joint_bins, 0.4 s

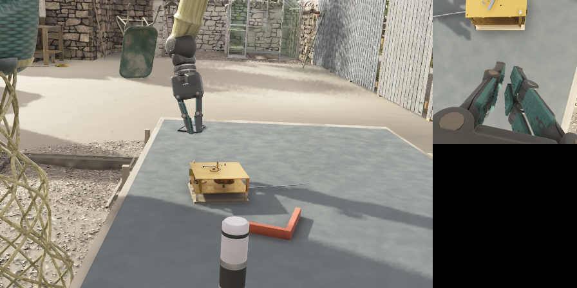R joints 119 17 6 127 -103 -36 54, 492 -339 126, -8 -36 -93, -65 73 -23, 12. Torso joints 812. Camera -398 -1291 428, 69 67 -26, 70 -71 5

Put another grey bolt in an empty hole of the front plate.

116 120 156 114 108 109 202 28 129
